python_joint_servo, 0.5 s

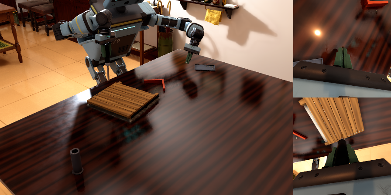R joints 146 54 -89 87 -77 110 26, 529 -361 290, 1 0 -100, 17 -99 1, 29. L joints 93 63 -60 99 -79 74 -30, 532 290 71, 9 -51 -86, -88 -45 17, 2. Torso joints 327. Base. Camera 1921 -1150 920, -69 53 -50, 61 79 0
right.servo_j([2.541, 0.941, -1.553, 1.522, -1.343, 1.919, 0.450])
right.gripper.move(0.029)
left.servo_j([1.628, 1.094, -1.050, 1.732, -1.380, 1.294, -0.520])
left.gripper.move(0.002)
torso.move(0.327)
base.move(0.000, 0.000, 0.000)

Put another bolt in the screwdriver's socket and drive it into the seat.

right.servo_j([2.561, 0.738, -1.516, 1.541, -1.256, 1.908, 0.691])
right.gripper.move(0.000)
left.servo_j([1.440, 1.061, -0.978, 1.902, -1.200, 0.921, -0.699])
left.gripper.move(0.003)
